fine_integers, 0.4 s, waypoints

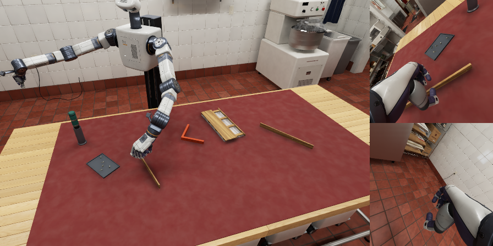R 615 -658 92, -2 -10 -99, -12 -99 10, 17, tips 17 24 106, 17 69 108, 6 44 74, -10 40 66, -21 39 60. L 671 519 42, 0 0 -100, -89 46 0, 12, tips 17 -28 106, 18 -66 108, 6 -44 74, -10 -40 66, -21 -39 60. Base. Camera 1239 1114 833, -69 -42 -59, -52 85 0
61509,-65795,9234,30308,-1910,-142,1735,1693,2420,10640,1706,6949,10790,627,4361,7411,-985,3970,6642,-2101,3876,5960,67090,51912,4183,-16253,26875,67,1166,1743,-2805,10611,1756,-6590,10777,621,-4354,7384,-971,-4024,6569,-2134,-3900,5967,0,0,0

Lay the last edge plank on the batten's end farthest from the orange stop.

61512,-65796,9232,30310,-1904,-141,1702,1687,2409,10647,1704,6953,10786,621,4380,7445,-989,3978,6642,-2155,3877,5996,67399,52177,1948,-16258,26868,73,1203,1742,-2852,10611,1751,-6602,10782,616,-4365,7420,-973,-4026,6568,-2094,-3902,5951,-14,16,0
